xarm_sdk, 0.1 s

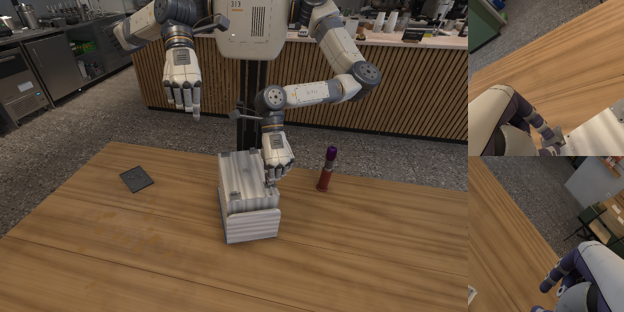R 644 -37 456, 3 4 -100, 93 38 4, 8, tips 14 31 124, 15 63 126, 6 44 74, -10 40 66, -21 39 60. L 608 149 245, 0 0 -100, -93 -37 0, 0, tips 16 -37 123, 16 -57 124, 7 -44 66, -10 -41 59, -21 -40 53. Base. Camera 1102 151 712, -77 -16 -62, -21 98 0
right.set_servo_cartesian([643.7, -37.0, 455.7, 177.7, -1.4, 112.1])
right.set_gripper_position(71)
right.move_thumb(14.4, 30.5, 124.0)
right.move_index(15.1, 63.2, 125.6)
right.move_middle(6.3, 43.9, 74.0)
right.move_ring(-9.7, 39.9, 65.9)
right.move_little(-21.1, 39.3, 59.6)
left.set_servo_cartesian([608.4, 148.6, 245.5, -180.0, 0.1, -68.3])
left.set_gripper_position(0)
left.move_thumb(15.6, -36.9, 123.4)
left.move_index(16.1, -56.7, 124.2)
left.move_middle(6.6, -44.0, 65.8)
left.move_ring(-9.6, -41.4, 58.9)
left.move_little(-21.0, -40.4, 53.4)
base.move(0.0, 0.0, 0.0)

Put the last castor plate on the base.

right.set_servo_cartesian([643.7, -37.0, 455.6, 177.7, -1.4, 112.1])
right.move_thumb(14.5, 30.5, 124.0)
right.move_index(14.9, 63.1, 125.5)
right.move_middle(6.3, 43.7, 73.5)
right.move_ring(-9.8, 39.8, 65.3)
right.move_little(-21.1, 39.4, 59.8)
left.set_servo_cartesian([608.2, 147.6, 226.5, -179.9, 0.2, -68.3])
left.set_gripper_position(2)
left.move_thumb(16.3, -39.1, 123.2)
left.move_index(16.1, -54.1, 123.4)
left.move_middle(6.6, -43.9, 65.7)
left.move_ring(-9.7, -41.4, 59.3)
left.move_little(-20.6, -39.7, 53.9)
base.move(0.0, -0.1, 0.0)
